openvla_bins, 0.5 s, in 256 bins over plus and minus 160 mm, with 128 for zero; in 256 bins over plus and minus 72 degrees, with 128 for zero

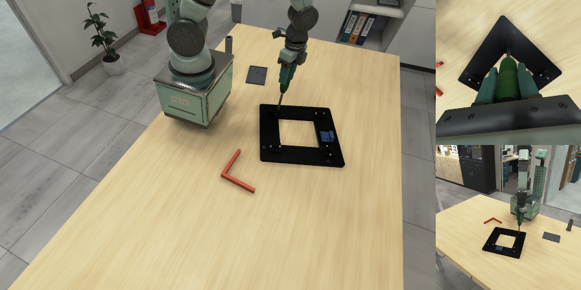R 256 -252 880, 1 62 79, 71 -56 43, 33. Camera 743, -1 -61 -79

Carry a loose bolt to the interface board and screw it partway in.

158 114 105 128 124 123 0
